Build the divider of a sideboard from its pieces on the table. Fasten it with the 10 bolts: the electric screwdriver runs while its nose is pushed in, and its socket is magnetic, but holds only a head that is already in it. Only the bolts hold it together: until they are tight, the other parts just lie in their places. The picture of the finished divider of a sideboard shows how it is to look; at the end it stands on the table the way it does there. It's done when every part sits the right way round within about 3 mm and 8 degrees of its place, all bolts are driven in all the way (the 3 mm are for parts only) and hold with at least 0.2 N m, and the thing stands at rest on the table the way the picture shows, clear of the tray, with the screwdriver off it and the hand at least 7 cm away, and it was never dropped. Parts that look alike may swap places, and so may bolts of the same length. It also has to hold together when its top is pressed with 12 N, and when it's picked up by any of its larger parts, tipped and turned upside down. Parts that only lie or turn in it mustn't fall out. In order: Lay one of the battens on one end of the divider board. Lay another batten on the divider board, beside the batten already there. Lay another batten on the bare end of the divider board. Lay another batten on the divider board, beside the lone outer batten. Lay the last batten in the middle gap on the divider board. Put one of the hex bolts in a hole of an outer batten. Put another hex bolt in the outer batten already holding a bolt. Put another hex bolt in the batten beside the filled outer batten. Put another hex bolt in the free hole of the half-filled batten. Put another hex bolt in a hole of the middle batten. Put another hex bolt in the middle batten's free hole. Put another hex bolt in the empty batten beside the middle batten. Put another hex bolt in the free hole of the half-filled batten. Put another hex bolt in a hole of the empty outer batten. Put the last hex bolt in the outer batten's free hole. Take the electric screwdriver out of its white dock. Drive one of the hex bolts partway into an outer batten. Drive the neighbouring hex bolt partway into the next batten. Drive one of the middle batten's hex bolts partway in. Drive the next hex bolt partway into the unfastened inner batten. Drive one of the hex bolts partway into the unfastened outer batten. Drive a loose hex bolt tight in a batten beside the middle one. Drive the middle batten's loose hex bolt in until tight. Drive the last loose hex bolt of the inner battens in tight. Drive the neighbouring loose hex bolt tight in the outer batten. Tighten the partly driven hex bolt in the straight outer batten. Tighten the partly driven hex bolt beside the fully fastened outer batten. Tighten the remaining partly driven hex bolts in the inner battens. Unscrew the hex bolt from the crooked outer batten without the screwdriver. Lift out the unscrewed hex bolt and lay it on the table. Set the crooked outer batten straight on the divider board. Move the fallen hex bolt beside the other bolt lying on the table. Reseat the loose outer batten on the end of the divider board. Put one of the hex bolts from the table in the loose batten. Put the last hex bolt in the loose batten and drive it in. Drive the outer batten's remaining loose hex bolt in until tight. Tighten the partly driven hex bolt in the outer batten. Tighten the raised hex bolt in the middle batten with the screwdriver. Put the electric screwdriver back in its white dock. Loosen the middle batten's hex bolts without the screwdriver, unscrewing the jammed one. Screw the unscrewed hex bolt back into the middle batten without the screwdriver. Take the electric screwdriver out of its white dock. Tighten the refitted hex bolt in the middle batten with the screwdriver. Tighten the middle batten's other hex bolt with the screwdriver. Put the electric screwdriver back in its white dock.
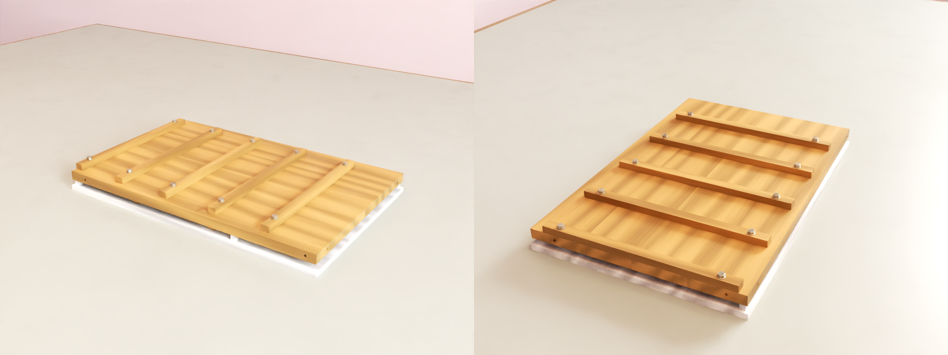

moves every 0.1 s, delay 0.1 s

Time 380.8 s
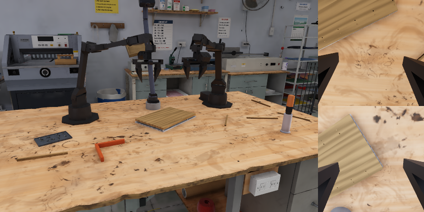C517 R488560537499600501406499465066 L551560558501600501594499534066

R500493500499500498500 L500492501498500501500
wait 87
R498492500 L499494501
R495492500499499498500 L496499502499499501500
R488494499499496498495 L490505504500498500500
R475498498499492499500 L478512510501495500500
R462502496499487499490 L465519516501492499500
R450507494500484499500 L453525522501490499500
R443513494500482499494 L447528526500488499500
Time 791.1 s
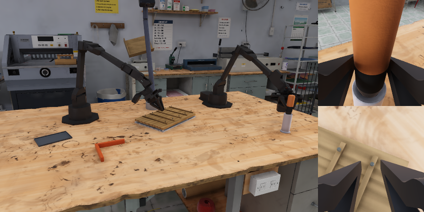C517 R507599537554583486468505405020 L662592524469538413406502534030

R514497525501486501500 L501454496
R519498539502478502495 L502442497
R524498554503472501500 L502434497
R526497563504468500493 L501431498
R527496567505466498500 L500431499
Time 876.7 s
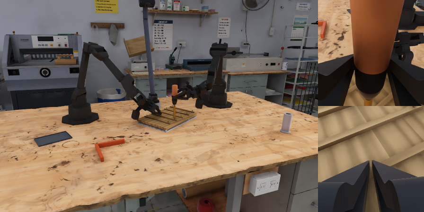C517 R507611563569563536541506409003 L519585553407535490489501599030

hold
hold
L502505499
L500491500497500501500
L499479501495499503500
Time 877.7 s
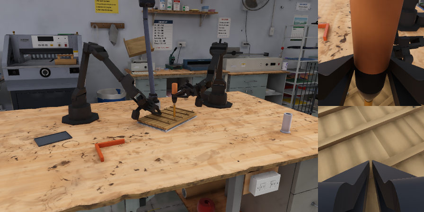C517 R507611563569563536541506409003 L519582553407535486486503599030

L499458497496492503500
L500462498497492503500
L500467499497494503500
hold
L500476500496498503500
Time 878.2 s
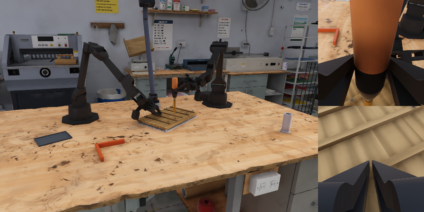C517 R507611563569563536541506409003 L519575552409534477477503597030

hold
hold
hold
hold
hold
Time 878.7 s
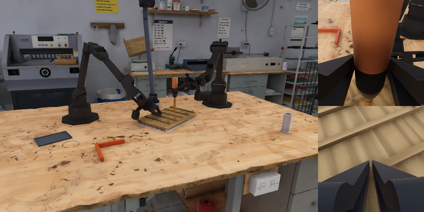C517 R507611563569563536541506409003 L519575552409534477476503597030

hold
hold
hold
hold
hold
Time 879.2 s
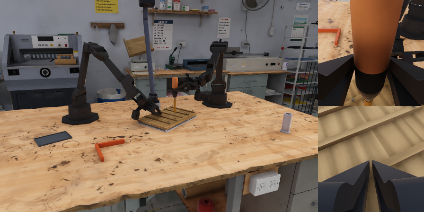C517 R507611563569563536541506409003 L519575552409534477476503597030

hold
hold
hold
hold
hold
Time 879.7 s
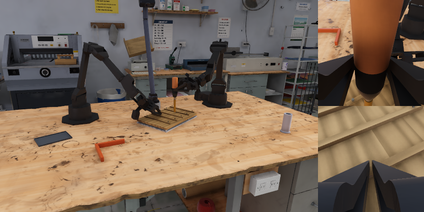C517 R507611563569563536541506409003 L519575552409534477476503597030

hold
hold
hold
hold
hold
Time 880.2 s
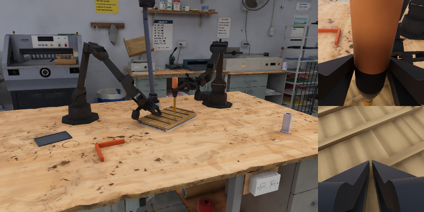C517 R507611563569563535541506409003 L519575552409534477476503597030

hold
hold
hold
hold
hold
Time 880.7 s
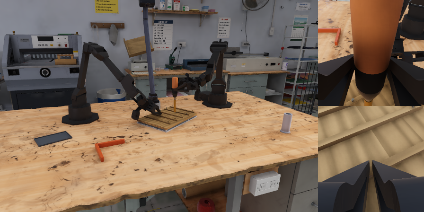C517 R507611563569563535541506409003 L519575552409534477476503597030

hold
hold
hold
hold
hold
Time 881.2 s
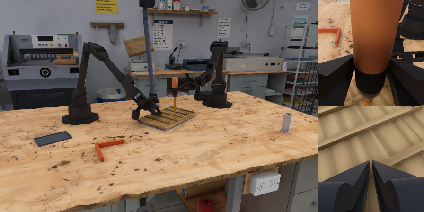C517 R507611563569563535541506409003 L519575552409534477476503597030

hold
hold
hold
hold
hold
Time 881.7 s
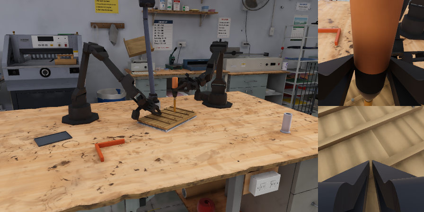C517 R507611563569563535541506409003 L519575552409534477476503597030

hold
hold
hold
hold
hold
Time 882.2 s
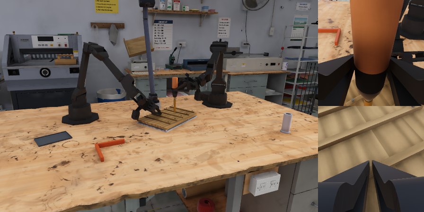C517 R507611563569563535541506409003 L519575552409534477476503597030

hold
hold
hold
hold
hold
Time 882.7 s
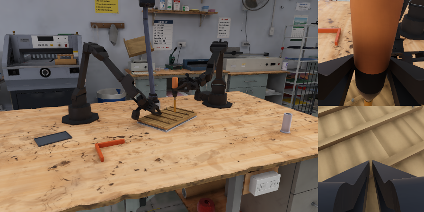C517 R507611563569563535541506409003 L519575552409534477476503597030

hold
hold
hold
hold
hold
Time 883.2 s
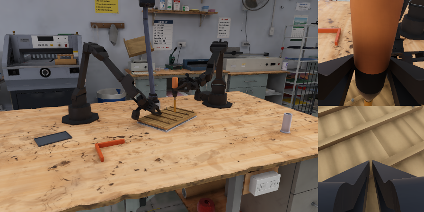C517 R507611563569563535541506409003 L519575552409534477476503597030

hold
L499479501
hold
hold
hold
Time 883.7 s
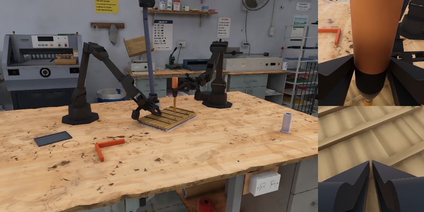C517 R507611563569563535541506409003 L519575552409534476476504597030

hold
hold
hold
hold
hold
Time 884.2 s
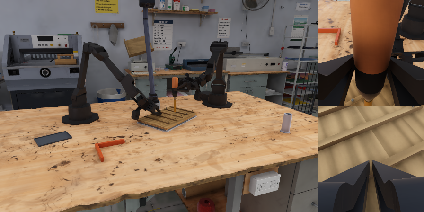C517 R507611563569563535541506409003 L519575552409534476476504597030

hold
hold
hold
hold
hold
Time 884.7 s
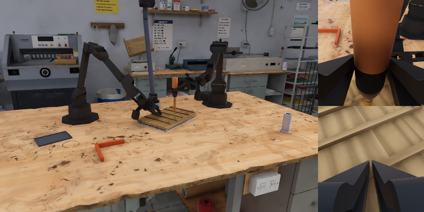C517 R507611563569563535541506409003 L519575552409534476476504597030

hold
hold
hold
hold
hold
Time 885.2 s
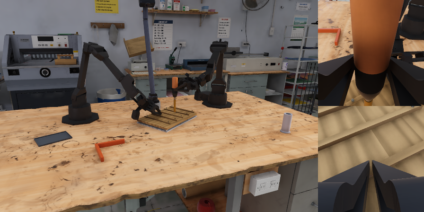C517 R507611563569563535541506409003 L519574552409534476476504597030

hold
hold
hold
hold
hold
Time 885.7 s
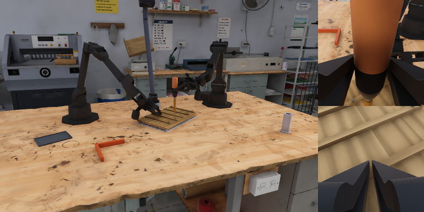C517 R507611563569563535541506409003 L519574552409534476476504597030

hold
hold
hold
hold
hold
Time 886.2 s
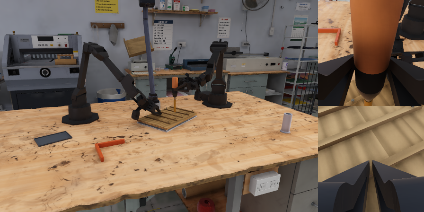C517 R507611563569563535541506409003 L519574552409534476476504597030

hold
hold
hold
hold
hold
